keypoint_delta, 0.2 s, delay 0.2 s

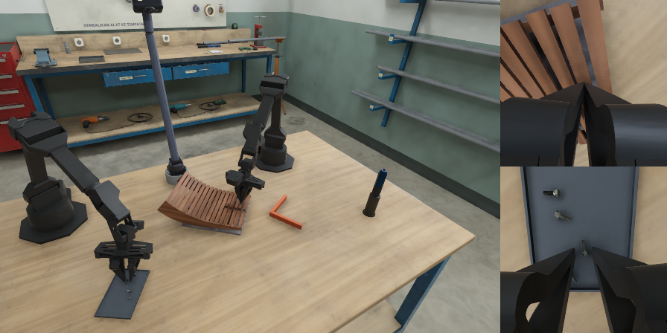R -329 735 519, 1 98 -22, -100 1 0, 16. L -6 703 840, -12 96 -23, 88 0 -48, 0. Camera 751, 2 54 84, 100 -4 0

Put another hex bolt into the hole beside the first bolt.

R500500500485500499515500499 L500500500
